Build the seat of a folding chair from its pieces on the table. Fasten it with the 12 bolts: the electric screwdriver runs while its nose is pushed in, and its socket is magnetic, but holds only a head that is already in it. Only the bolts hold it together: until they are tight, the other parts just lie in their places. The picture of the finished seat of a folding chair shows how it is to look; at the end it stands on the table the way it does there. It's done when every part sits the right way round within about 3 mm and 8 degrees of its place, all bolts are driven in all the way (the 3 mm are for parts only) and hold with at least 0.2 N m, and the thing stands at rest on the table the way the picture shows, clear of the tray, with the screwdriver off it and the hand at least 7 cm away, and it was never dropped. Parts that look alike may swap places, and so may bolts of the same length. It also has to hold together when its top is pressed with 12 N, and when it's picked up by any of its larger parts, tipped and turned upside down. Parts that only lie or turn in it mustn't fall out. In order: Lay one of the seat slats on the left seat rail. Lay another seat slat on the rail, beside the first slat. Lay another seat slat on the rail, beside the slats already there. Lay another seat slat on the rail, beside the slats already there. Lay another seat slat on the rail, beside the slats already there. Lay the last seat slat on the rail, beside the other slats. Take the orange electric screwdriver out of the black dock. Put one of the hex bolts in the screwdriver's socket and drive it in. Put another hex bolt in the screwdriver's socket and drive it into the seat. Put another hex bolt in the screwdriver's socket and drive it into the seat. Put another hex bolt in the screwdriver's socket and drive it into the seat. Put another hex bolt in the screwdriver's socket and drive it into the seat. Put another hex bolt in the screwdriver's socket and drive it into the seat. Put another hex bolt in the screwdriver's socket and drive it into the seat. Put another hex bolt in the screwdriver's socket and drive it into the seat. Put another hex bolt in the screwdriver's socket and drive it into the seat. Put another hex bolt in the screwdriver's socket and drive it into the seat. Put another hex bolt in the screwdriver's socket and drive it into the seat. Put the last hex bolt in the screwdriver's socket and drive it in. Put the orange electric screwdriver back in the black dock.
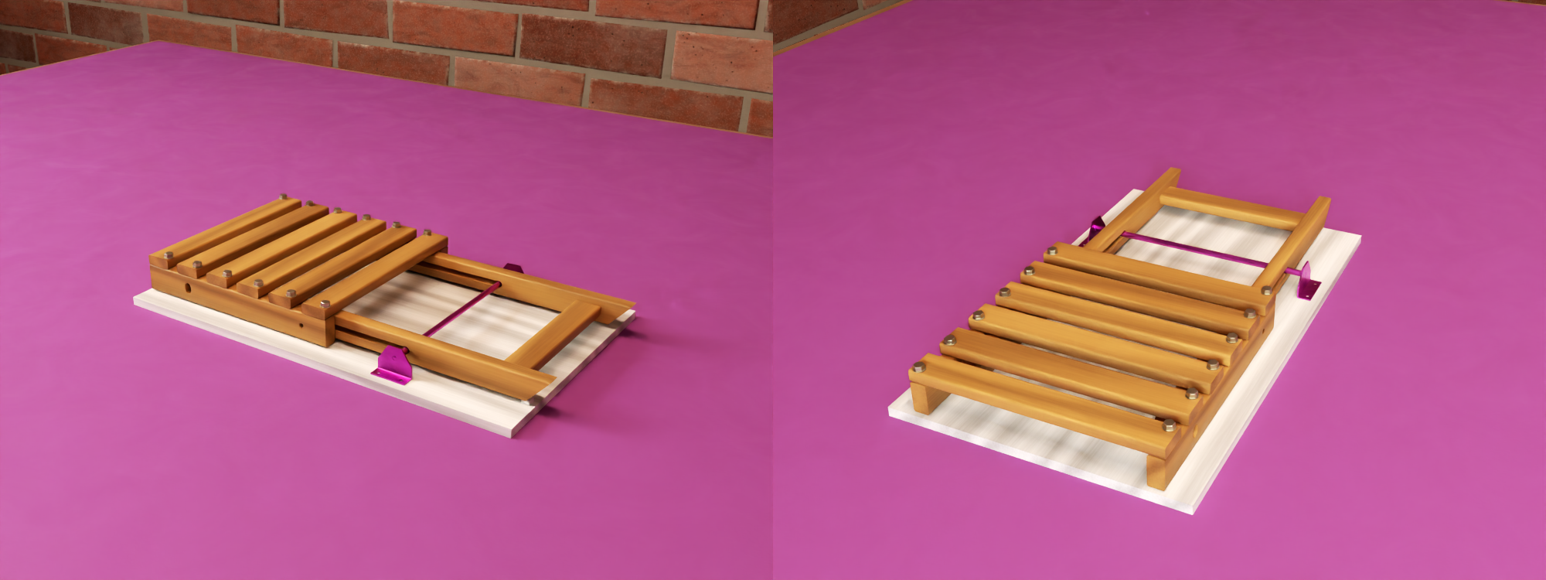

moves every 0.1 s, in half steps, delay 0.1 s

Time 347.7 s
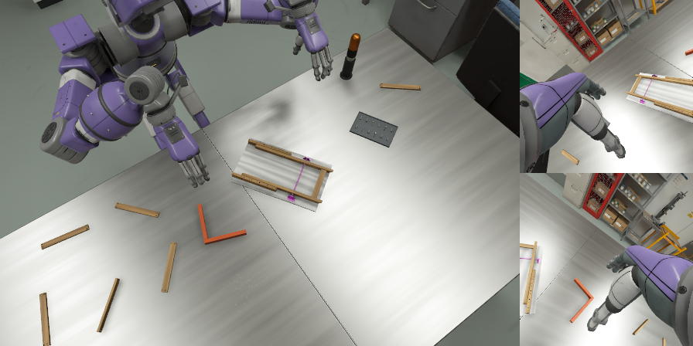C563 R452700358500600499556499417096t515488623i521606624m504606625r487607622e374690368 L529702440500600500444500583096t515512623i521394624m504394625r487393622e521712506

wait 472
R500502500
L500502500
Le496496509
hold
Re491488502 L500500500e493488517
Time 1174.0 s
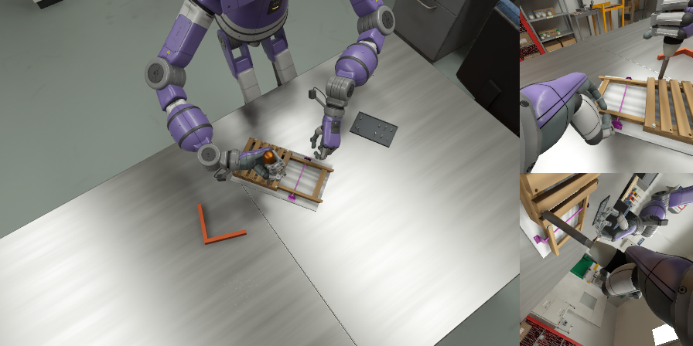C563 R511735364575504434566506575000t535563603i520536570m505536569r491532563e423709437 L537762400458590490477500597003t518466606i518440608m507457574r490460566e589716495

hold
R500508500r498512491
Ri501509486
hold
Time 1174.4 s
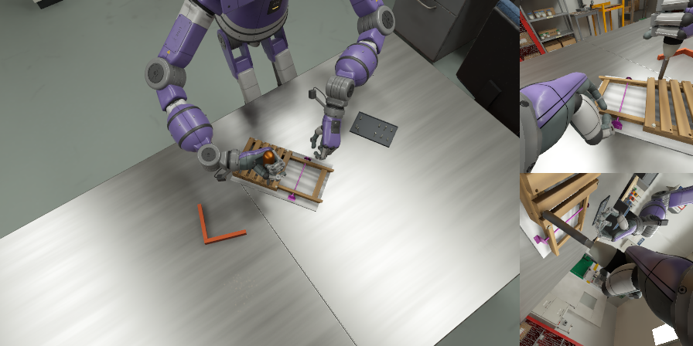C563 R511735364575504434566506575000t535563603i520537570m505536569r490532563e423709437 L537762400458590490477500597003t518466606i518440608m507457574r490460566e589716495

Rm501509487
Rt499503499
Rr499512490
Rt499504498
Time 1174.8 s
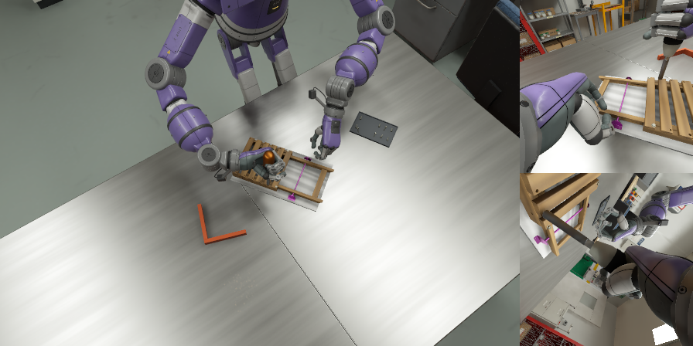C563 R511735364575504434566506575000t535563603i520537570m506536569r490532563e423709437 L537762400458590490477500597003t518466606i518440608m507457574r490460566e589716495

hold
R500508502t498505497
hold
Rm500509487
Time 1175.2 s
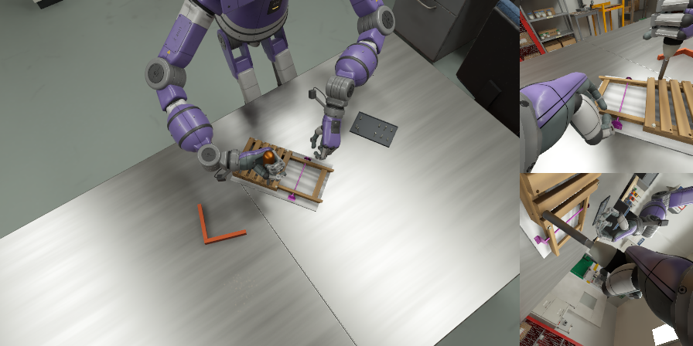C563 R511735364575504434566506575000t535564603i520537570m506536569r490532563e423709437 L537762400458590490477500597003t518466606i518440608m507457574r490460566e589716495

Rt498505497
Rr500512490
Rt498506497
R500508500t498506496
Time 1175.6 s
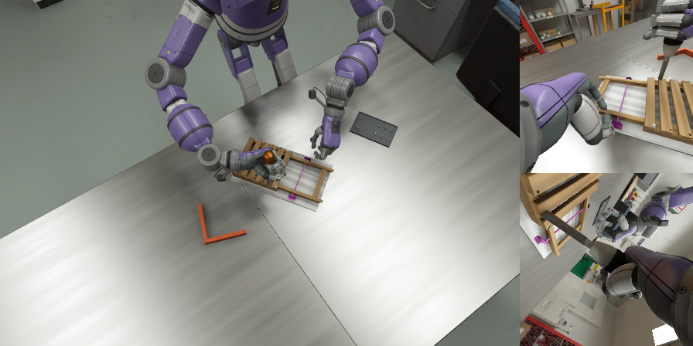C563 R511735364575504434566506575000t535564603i520537570m506536569r491532563e423709437 L537762400458590490477500597003t518466606i518440608m507457574r490460566e589716495

Ri502509486
hold
Rt499505497
Rt500502499
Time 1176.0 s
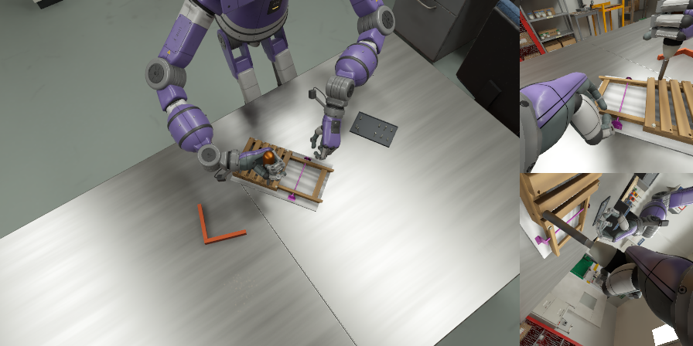C563 R511736364575504434566506575000t535564602i520537570m506536569r491532563e423709437 L537762400458590490477500597003t518466606i518440608m507457574r490460566e589716495

Rt500501499
Rr499512490
Rt499502499
hold
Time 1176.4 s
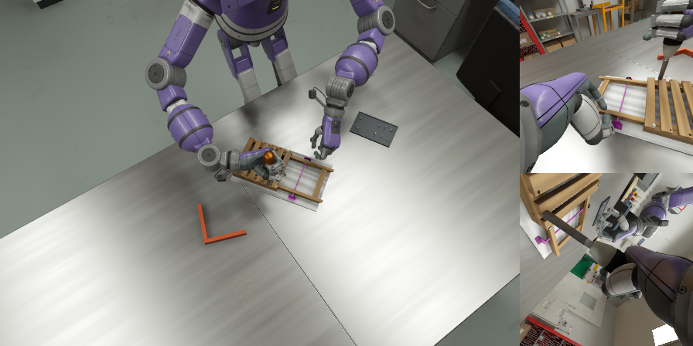C563 R511736364575504434566506575000t535563603i520537570m506536569r491532563e423709437 L537762400458590490477500597003t518466606i518440608m507457574r490460566e589716495

Rt499503499m499509487
Rt498504498
hold
Rt499503498
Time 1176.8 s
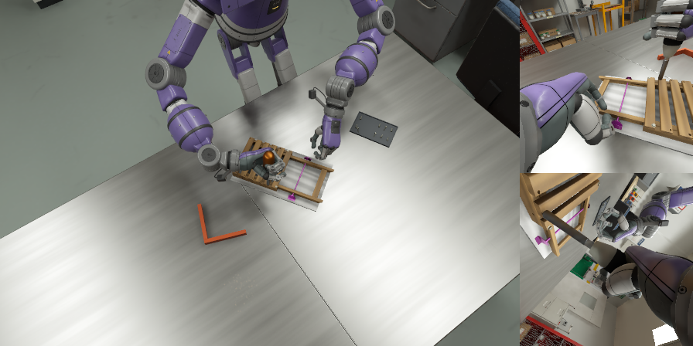C563 R511736364575504434566506575000t535563603i520537570m505536569r491532563e423709437 L537762400458590490477500597003t518466606i518440608m507457574r490460566e589716495

Rt499502499r498512490
hold
Ri501509486
Rm500510488
Rt499503498
hold
Rt499504498
Rt499504498m501509487r499512491
hold
Rt499505497
Rr500512490
Rt498505497
Rt498505497
Ri502509486
Rt498506497
Rt498506496
Rt499503498
Rt500502499m500509487
Rt500501499r499512490
hold
hold
Rt499503499
Rt498503499
Rt498504498m499509487
Rt499503498i501509486
Rr498512490
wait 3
R500506498500500500500t499504498 L504498503497500504500
R503506496502500502500m500510487 L510494510492500511500
R507506495505500505500t498504498 L523488519490498522500
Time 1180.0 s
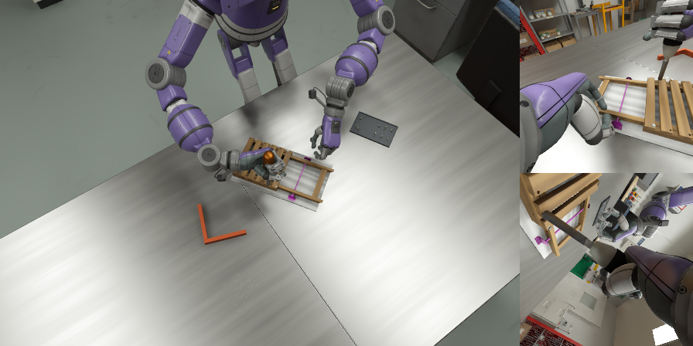C563 R511736363575505434566506575000t535564603i520537570m505536569r490532563e423709436 L538761401456589488477502597003t518466606i518440608m507457574r490460566e590717497

R510506492506502509500t498504498r499512491 L534482525489496535500t500501501i500499500
R515508487512502514500t498505497m501509488 L550476526498494544500e553480551
R519510483515500517500 L560472526507492550500
R522514482519500520500t499504498r500512490 L570470519524490547500
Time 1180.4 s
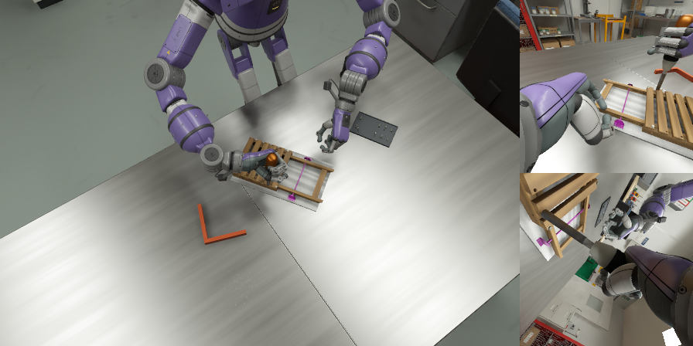C563 R514737361574515434566506575000t535564603i520537570m506536569r490532563e424705432 L544757406437576484474498596004t518467607i518439608m507457574r490460566e600714507

R522516482519500520500 L568474517539490542500
R520514481517502519500t499505497 L567480513552490528500
R517512483517502517500 L569486513560488517500
R515508487515500515500 L569492513563486502500
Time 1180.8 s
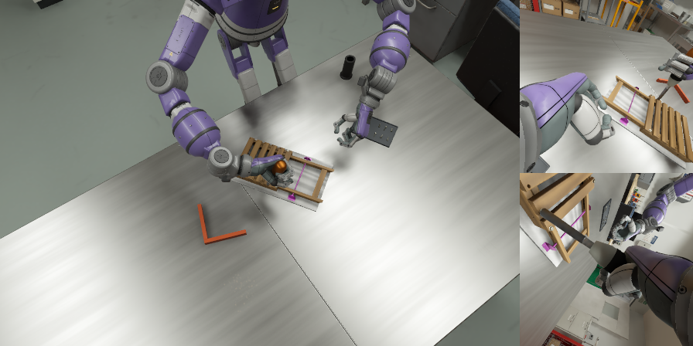C563 R518741358570533437565506576000t535564603i520537570m506536569r491532563e429701425 L558752409420560497470464588004t518467607i518439608m506457574r490460566e607705504

R512500490512500512500t499502498 L564498516561484489500
R507490493t499502499 L563500522557482476500
R503486496505502505500 L564504528553478467500e511446463
R500486500t499502499m499509487 L561510534544474460500
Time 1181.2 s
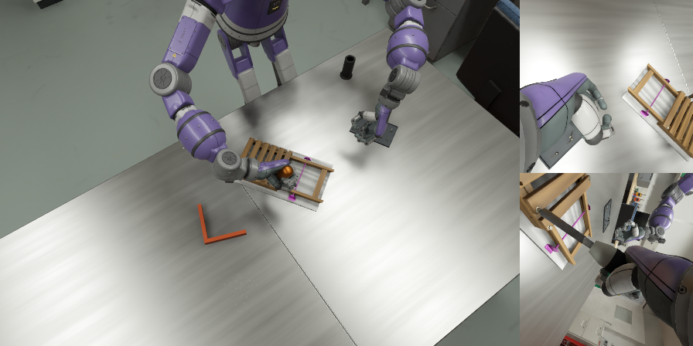C563 R520741356568542439565505576000t535563603i520537570m506536569r491532563e431699422 L573752415427566514452435559004t518467607i518439608m506457574r490460566e609695497

R500486498504500503500r498512491 L560514536536470452500
R500490500 L553516541527468446500
L549518544519466445500
L544518549509464443500
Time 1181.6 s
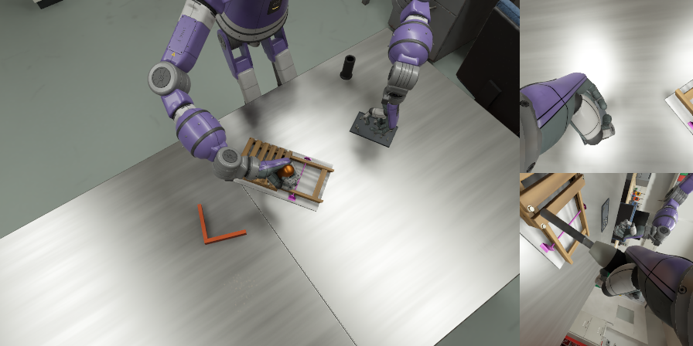C563 R520739355567543440565505576000t535563603i520537570m505536569r491532563e430698422 L584755422446583516424444535004t518467607i518439608m506457574r490460566e611689495

L541518553501464441500
R500498500t499503498r499512490 L537518552495464440500e503502507
Rt499504498 L533522549490464443500
L526528544487468451500
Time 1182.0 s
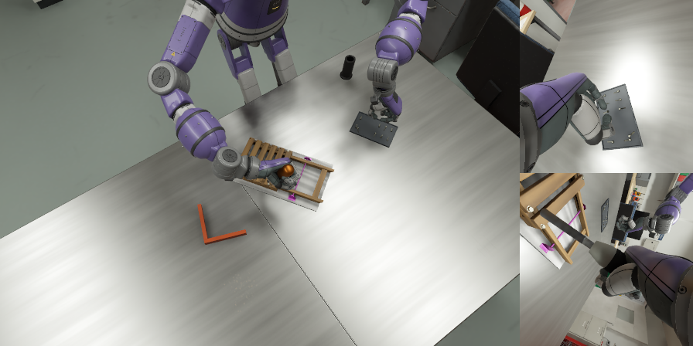C563 R520739356567543440565505576000t535563603i520537570m505536569r491532563e430698422 L594759432480598506403480511004t518467607i518439608m506457574r490460566e612690497

Rt499504498 L520536536489476461500
Rt498505497 L513542527493484472500
Rm500510488 L507546516495488483500
L503542507498494491500
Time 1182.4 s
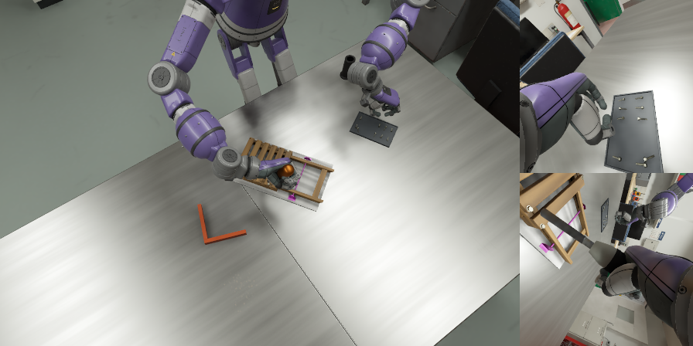C563 R520739355567543440565505576000t535564603i520537570m505536569r491532563e430698422 L599766438504600498400504496004t518467607i518439608m506457574r490460566e609696498

Rt499502499i502509485 L502534502
L502522500
L500510500
hold
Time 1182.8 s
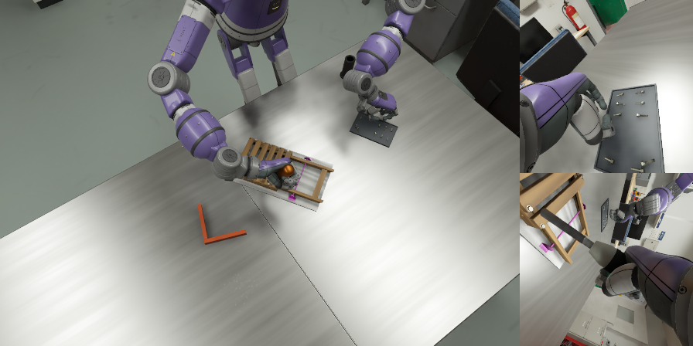C563 R520739355567543440565505576000t535563603i520537570m505536569r491532563e430698422 L599773439507600497400506494004t518467607i518439608m506457574r490460566e607699497

L500500500
hold
hold
Rm501509487
hold
hold
Rt499502499
hold
Rm500509487
Ri501509486
hold
hold
Rm499509487
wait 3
Rt499503498
hold
Rt499504498
Rt499504498r500512491
hold
Rt499503498
Rt499502499
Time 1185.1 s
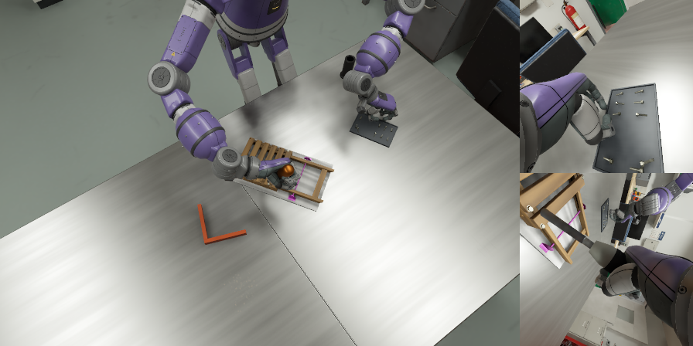C563 R520739355567543440565505576000t535563603i520537570m506536569r491532563e430698422 L599773438507600497400506494004t518467607i518439608m506457574r490460566e607699498

Rm500509487r499512490
hold
hold
hold
hold
hold
Rr498512490
hold
hold
hold
hold
Rt499503498r499512491
hold
Rt499504498i502509486
Rt499504498
Rt499503498m501510488
Rt499502499
hold
hold
Ri501509486m500509487
hold
hold
Rr499512490
Rm499509487
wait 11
Rm500510488
hold
hold
hold
hold
hold
hold
hold
Rm500509487
hold
L500502498500498500500
L499506494500494500500e492500486
L498510491500492500500
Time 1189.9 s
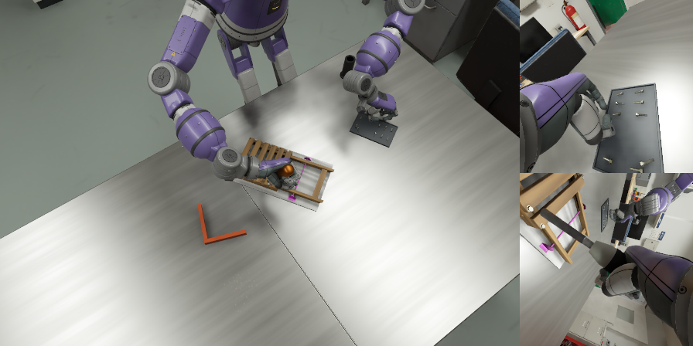C563 R520739355567543440565505576000t535563603i520536570m505536569r491532563e430698422 L599773438507600497400506493004t518467607i518439608m506457574r490460566e607699497

L498510489500492500500
L499510494500490498500
L497508493498492498500
L497508495498494500500
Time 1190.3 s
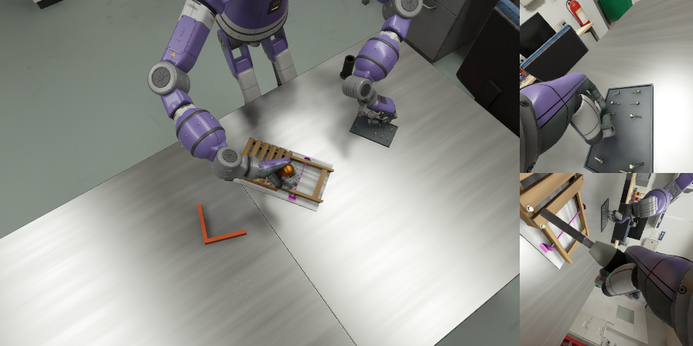C563 R520739355567543440565505576000t535563603i520536570m505536569r491532563e430698422 L599775436508600498401507487004t518467607i518439608m506457574r490460566e604700494

L500510498
L500512500
L500512500
L500500500
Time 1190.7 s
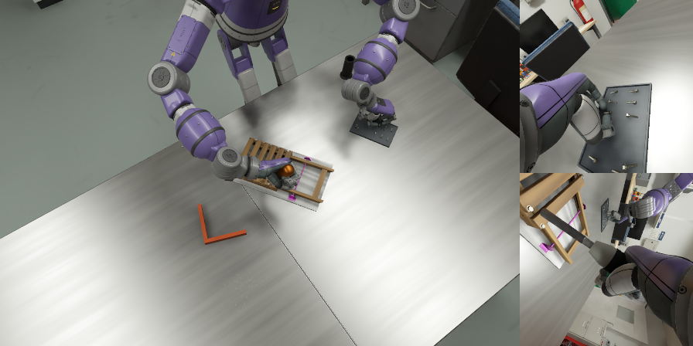C563 R520739355567543440565505576000t535563603i520536570m505536569r491532563e430698422 L599777436507600497401507485004t517467606i518439608m506457574r490460566e603701494

hold
hold
Lt500501500
hold
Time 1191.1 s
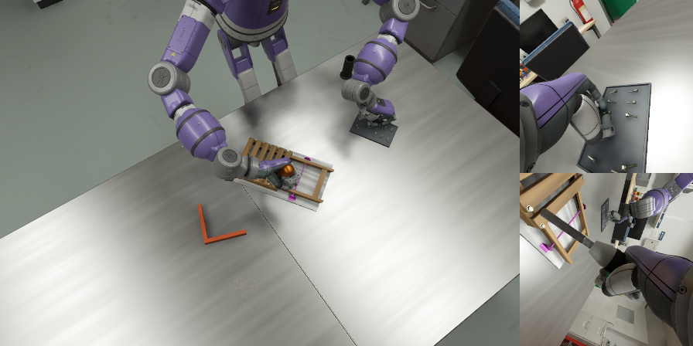C563 R520739355567543440565505576000t535563603i520536570m505536569r491532563e430698422 L599777436507600497401507485004t518467606i518439608m506457574r490460566e603701494

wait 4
L500502502
L500506502t500499500i500501500
L500508502502500500500
Lt500497499i500503498m500500499r500500499
L502504500t500495498i501505497m500500497r500500497
Lt500495498i501505497
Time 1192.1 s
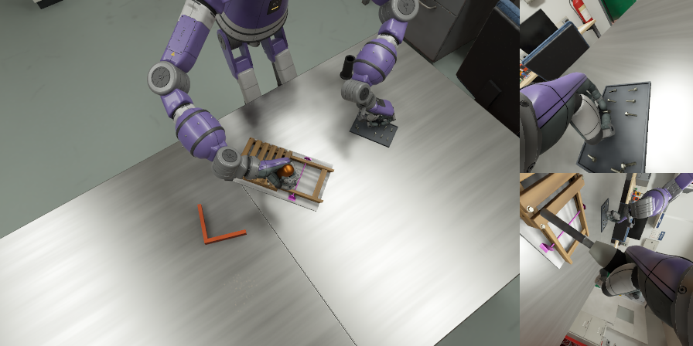C563 R520739355567543440565505576000t535563603i520536570m505536569r491532563e430698422 L599777436507600498401507485001t518465605i518441607m507457573r490459565e603702493

Li501504499m500500497r500500497
Lt500498500m500500497r500500497
L500502502t500498500i500502500m500500497r500500497
Lt500498500i500502500m500500497r500500497
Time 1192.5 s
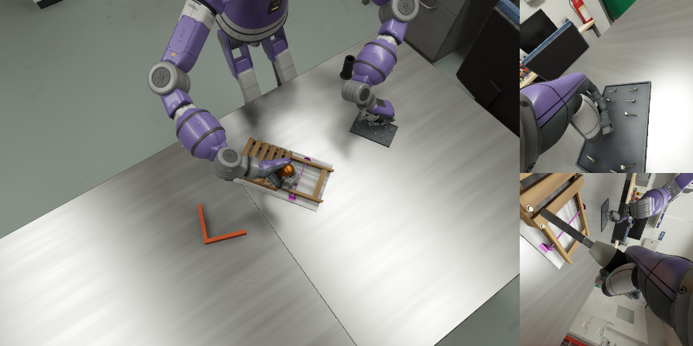C563 R520739355567543440565505576000t535563603i520536570m505536569r491532563e430698422 L599778436507600498401507485000t518461603i519446605m507457569r490459561e602702493

Ri501509487 L500504500t500497500i500503500m500500497r500499497
L500506500m500500497
Lm500500497r500499498
Rt499503498 Lm500499498r500499498
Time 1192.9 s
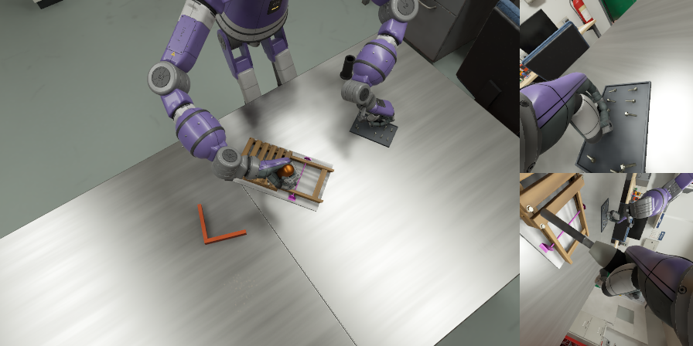C563 R520739356567543440565505576000t535563603i520537570m505536569r491532563e430698422 L599778436508600498401507485000t518460604i519446606m507457565r490458558e602702493

L500506502t501497500i501503499m500499498
Rt499504498 L500504502r500499499
Lm500499499
Rt498504497 Li500504498
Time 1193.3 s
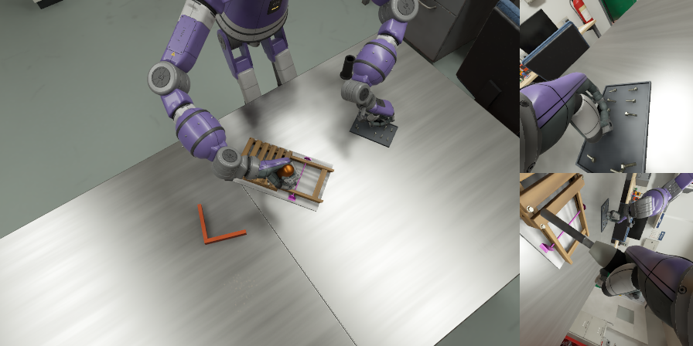C563 R520739356567543440565505576000t535564603i520537570m505536569r491532563e430698422 L599777436508600498401507485000t518459604i520446606m507455563r490457556e602702494

Rt498505497 Lt500497499
hold
Lt500499500i500502499
Ri502509486 Li500502500m500501502r500500501
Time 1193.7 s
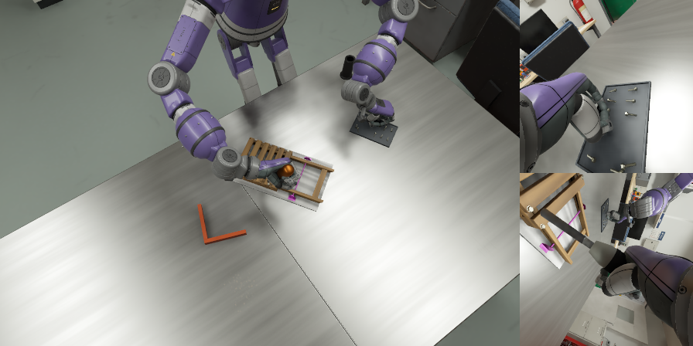C563 R520739356567543440565505576000t535564602i520537570m505536569r491532563e430698422 L599777436508600498401507485000t518459604i519446606m507455563r490457556e602702494

Rt498505497 Lm500501503r500501502
Rt499503498 Lm500501503r500501503
Rt499502499 Lm500500502
hold
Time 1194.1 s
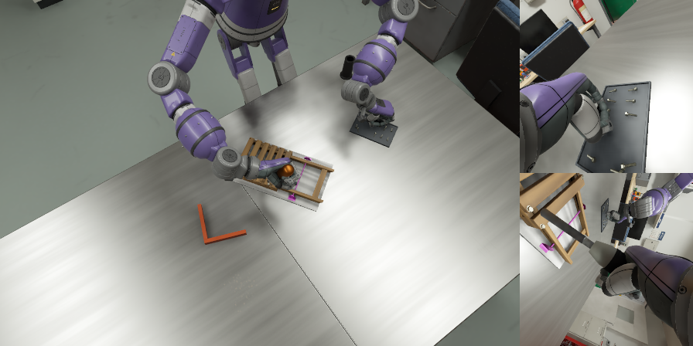C563 R520739356567543440565505576000t535564603i520537570m505536569r491532563e430698422 L599777436508600498401507485000t518460604i519446606m507456566r490458559e602702494

Rt499502499 L500498500m500500501
Rr498512491 L500488500
L500478500
L500472500t501497500i501503499
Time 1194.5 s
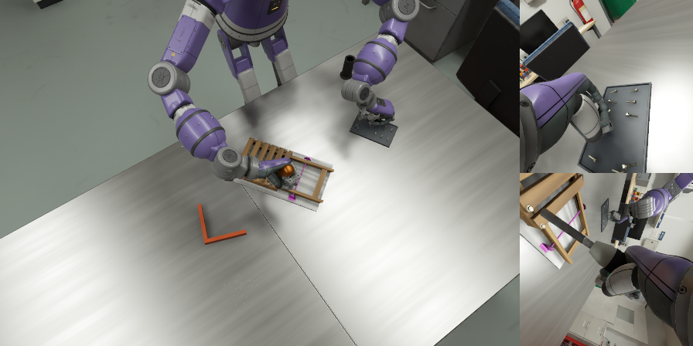C563 R520739355567543440565505576000t535563603i520537570m505536569r490532563e430698422 L599775436507600498401507485000t518460605i519446607m507456566r490458559e603701494

Ri501509486 L500478502t501497499i501504498
L500488502t501496498m500499499r500500499
Lt500495498i500505497m500499498r500499498
Rr499512490 Lm500500497
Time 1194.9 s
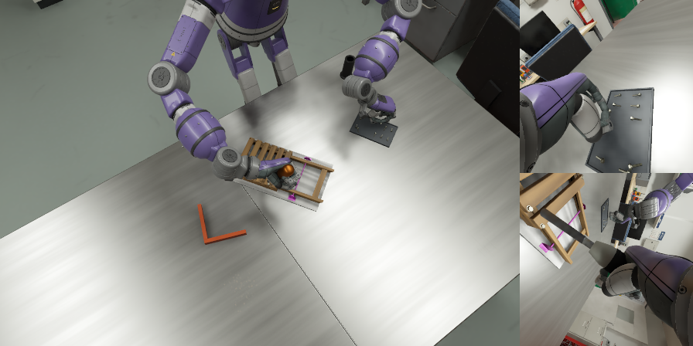C563 R520739355567543440565505576000t535563603i520537570m505536569r490532563e430698422 L599772436507600498401507485000t518459605i519447607m507455566r490458558e604700494

Li501505497m500500498r500499498
Rt499503498 Lm500500498
hold
Rt499504498
hold
Rt499504498r499512491
Rt499505497
hold
Rt498505497
